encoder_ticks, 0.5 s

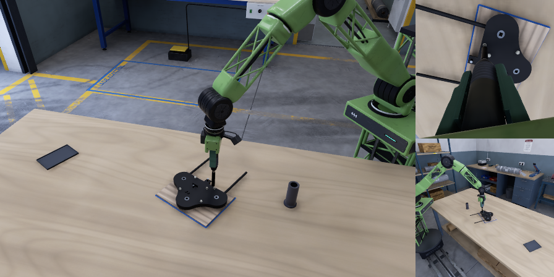R joints -1 47 90 -1 43 35, 947 16 153, 1 0 -100, 55 83 0, 30. Torso joints 640. Base. Camera 1352 837 923, -34 -74 -59, -91 42 0
2036,2582,3069,2042,2536,2443,30,640,0,0,2048

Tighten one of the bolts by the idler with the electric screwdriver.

2033,2579,3077,2042,2531,2446,15,640,0,0,2048
